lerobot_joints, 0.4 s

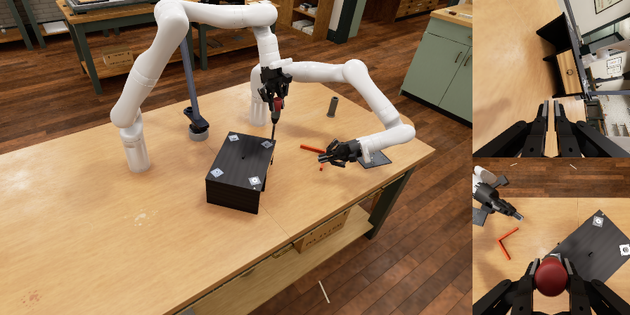R joints 51 33 -32 65 39 82 99, 379 154 336, 38 1 -92, 1 -100 -1, 36. L joints -29 76 -30 49 -18 106 63, 545 303 120, -48 -78 -40, -51 -12 85, 8. Camera 1112 -519 932, -62 42 -66, 54 84 2
{"right_j1.pos": 50.8, "right_j2.pos": 33.2, "right_j3.pos": -31.7, "right_j4.pos": 64.9, "right_j5.pos": 39.2, "right_j6.pos": 82.0, "right_j7.pos": 98.6, "right_grip.pos": 42, "left_j1.pos": -28.5, "left_j2.pos": 76.2, "left_j3.pos": -29.5, "left_j4.pos": 48.5, "left_j5.pos": -18.0, "left_j6.pos": 106.1, "left_j7.pos": 63.3, "left_grip.pos": 9}

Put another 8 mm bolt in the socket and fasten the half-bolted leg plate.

{"right_j1.pos": 50.9, "right_j2.pos": 33.1, "right_j3.pos": -31.7, "right_j4.pos": 64.8, "right_j5.pos": 39.2, "right_j6.pos": 82.1, "right_j7.pos": 98.6, "right_grip.pos": 30, "left_j1.pos": -28.0, "left_j2.pos": 70.8, "left_j3.pos": -19.1, "left_j4.pos": 45.9, "left_j5.pos": -16.9, "left_j6.pos": 105.2, "left_j7.pos": 39.6, "left_grip.pos": 11}
